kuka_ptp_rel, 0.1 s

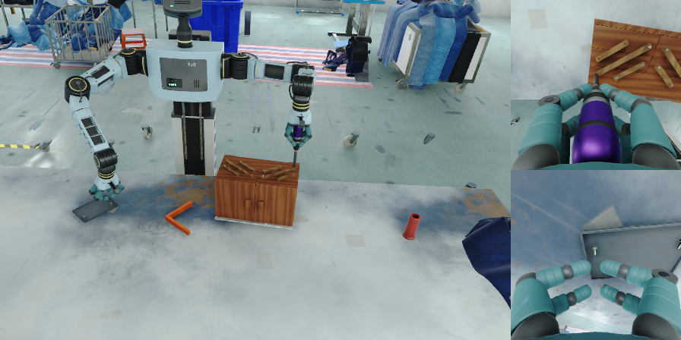R joints 81 38 -118 78 -91 71 -92, 464 -279 786, -18 -17 -97, 69 -72 0, 10, tips 19 -13 110, 19 13 110, -19 13 109, -19 -13 109. L joints 92 76 -78 88 -91 105 -79, 456 466 1081, -1 1 -100, -1 -100 -1, 8, tips 19 12 130, 19 -12 130, -19 -6 128, -19 4 128. Torso joints 729. Base. Camera 1777 289 1832, -83 2 -56, -1 100 5

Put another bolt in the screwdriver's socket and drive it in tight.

R: GRIP(10.0)
L: PTP_REL {A1 -0.01, A2 -0.03, A3 0.00, A4 -0.06, A5 -0.01, A6 0.00, A7 -0.03}
L: GRIP(0.0)
